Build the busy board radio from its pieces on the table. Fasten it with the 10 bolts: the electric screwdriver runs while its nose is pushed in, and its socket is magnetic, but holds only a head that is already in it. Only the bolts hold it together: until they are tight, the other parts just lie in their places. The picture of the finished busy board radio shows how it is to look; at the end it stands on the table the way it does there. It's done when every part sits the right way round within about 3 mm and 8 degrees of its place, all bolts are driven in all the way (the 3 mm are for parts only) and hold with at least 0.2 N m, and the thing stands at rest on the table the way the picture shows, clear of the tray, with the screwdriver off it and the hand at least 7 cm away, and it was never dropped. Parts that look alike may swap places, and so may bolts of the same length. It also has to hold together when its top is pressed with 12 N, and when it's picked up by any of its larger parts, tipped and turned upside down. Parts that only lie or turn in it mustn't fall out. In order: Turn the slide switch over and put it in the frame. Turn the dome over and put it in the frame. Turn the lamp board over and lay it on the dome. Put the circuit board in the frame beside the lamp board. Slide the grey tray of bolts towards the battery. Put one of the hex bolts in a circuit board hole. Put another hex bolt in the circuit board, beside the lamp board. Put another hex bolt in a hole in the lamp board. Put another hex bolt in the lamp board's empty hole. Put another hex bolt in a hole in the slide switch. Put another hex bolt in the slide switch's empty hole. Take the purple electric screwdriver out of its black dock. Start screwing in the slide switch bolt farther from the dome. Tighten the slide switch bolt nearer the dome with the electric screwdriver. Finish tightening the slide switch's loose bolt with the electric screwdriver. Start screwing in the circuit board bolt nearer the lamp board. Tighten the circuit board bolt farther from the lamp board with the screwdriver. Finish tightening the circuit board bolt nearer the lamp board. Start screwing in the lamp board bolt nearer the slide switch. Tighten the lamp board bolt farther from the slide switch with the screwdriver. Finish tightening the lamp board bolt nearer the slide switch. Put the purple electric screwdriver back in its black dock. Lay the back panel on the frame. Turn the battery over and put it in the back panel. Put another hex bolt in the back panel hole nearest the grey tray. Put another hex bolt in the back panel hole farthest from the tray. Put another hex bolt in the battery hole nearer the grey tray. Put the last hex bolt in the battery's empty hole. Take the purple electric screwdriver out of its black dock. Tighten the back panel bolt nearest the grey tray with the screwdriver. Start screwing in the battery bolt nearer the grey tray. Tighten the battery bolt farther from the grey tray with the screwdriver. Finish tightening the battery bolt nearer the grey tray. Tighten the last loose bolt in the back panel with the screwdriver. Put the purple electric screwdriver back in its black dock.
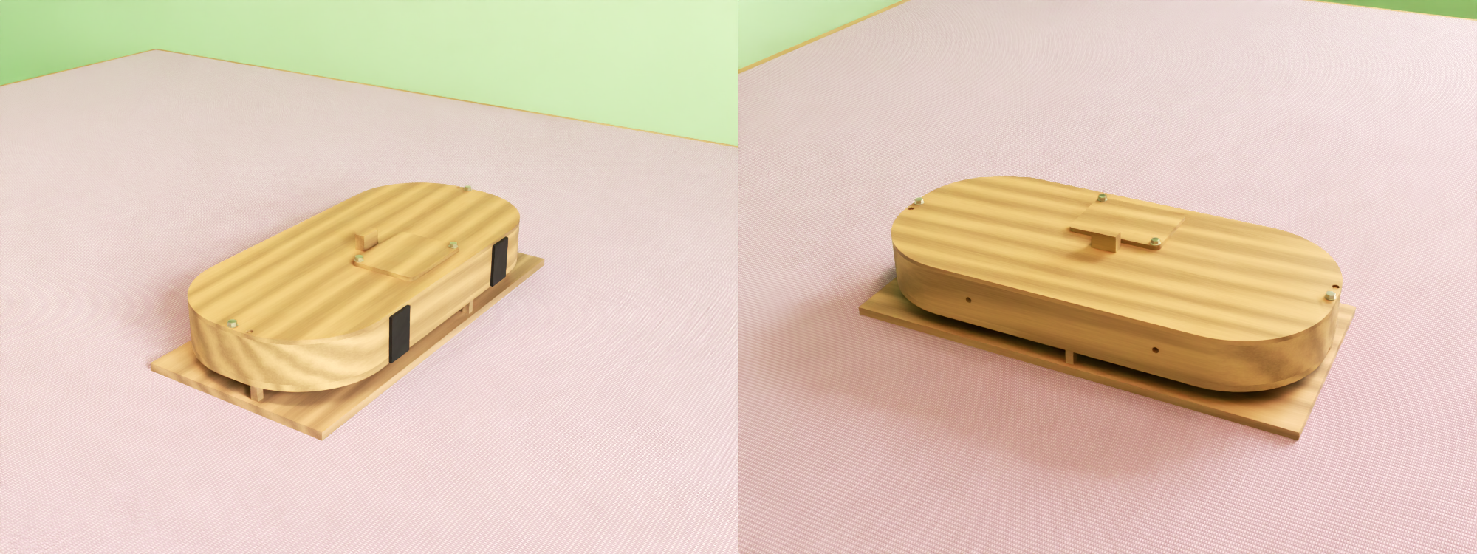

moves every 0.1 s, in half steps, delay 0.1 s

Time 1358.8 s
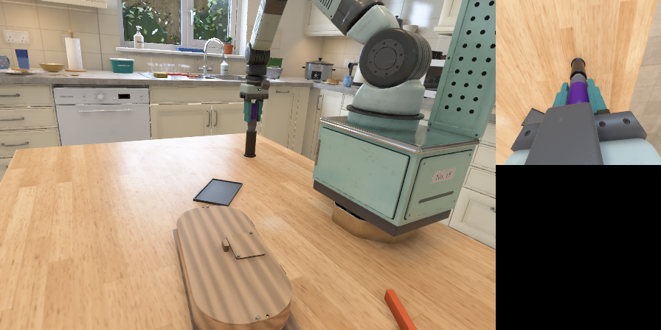C520 R509557527500600501584500554035e528440473

hold
hold
hold
R502500499
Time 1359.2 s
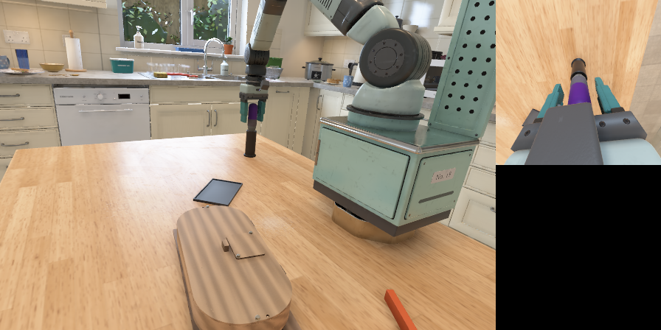C520 R509557527500600501585500553063e528441473

hold
R500496500
R500490500
R500478500
R501464502
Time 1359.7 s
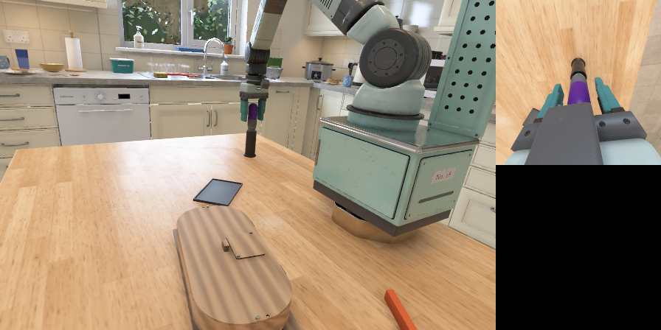C520 R509556527500600501585500553063e528440472

R499448503
R499434503
R500428500
R499434498
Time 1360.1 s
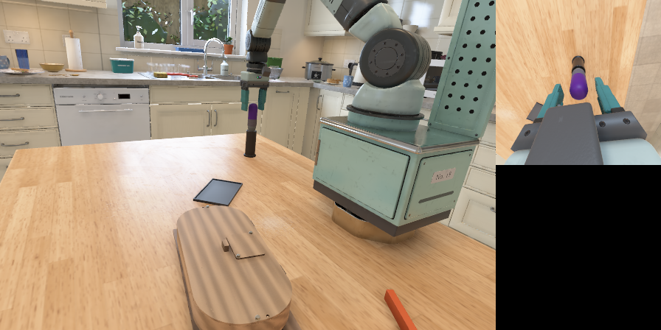C520 R509544528500600501585500553063e530435469

R497450497
R500468500
R501482502
R500492500
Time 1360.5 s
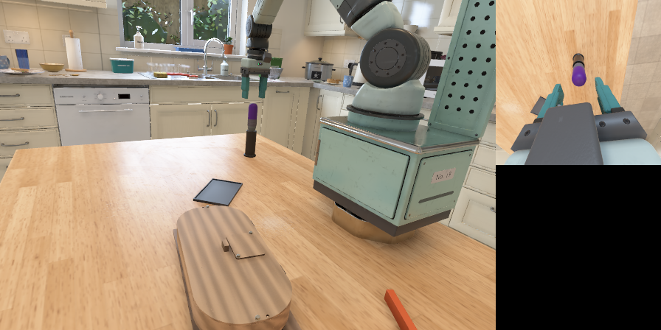C520 R509535527500600501585500553063e533430465

hold
hold
hold
hold
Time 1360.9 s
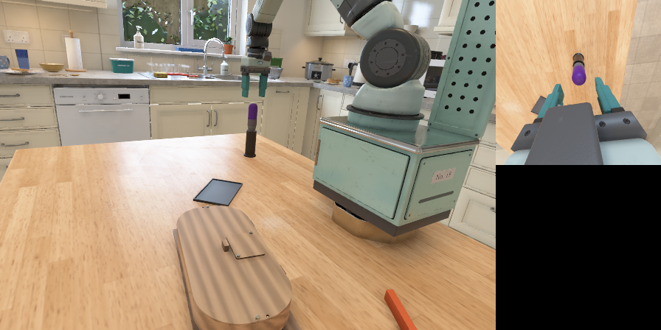C520 R509534527500600501585500553063e533430464

hold
hold
hold
hold
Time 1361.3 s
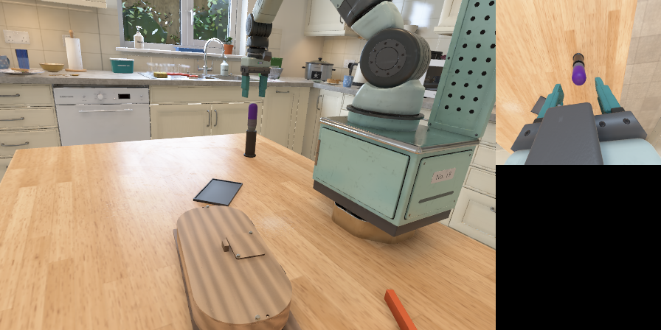C520 R509535527500600501585500553063e533430464

done
